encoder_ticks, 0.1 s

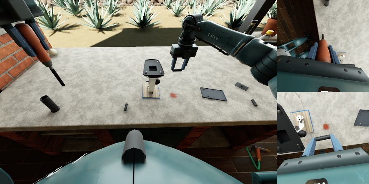R joints 90 31 -82 63 -94 97 29, 590 -233 209, 0 0 -100, 5 -100 0, 48. L joints 131 54 -104 95 -65 107 112, 426 289 396, 0 0 -100, 94 -35 0, 34. Torso joints 368. Base. Camera 109 -2 535, 68 -2 -73, -3 -100 0
3067,2401,1116,2763,979,3148,2375,48,3534,2661,868,3134,1314,3265,3325,34,368,0,0,2048

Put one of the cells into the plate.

3089,2362,1118,2735,987,3166,2125,42,3535,2661,868,3133,1314,3266,3325,0,368,0,0,2048
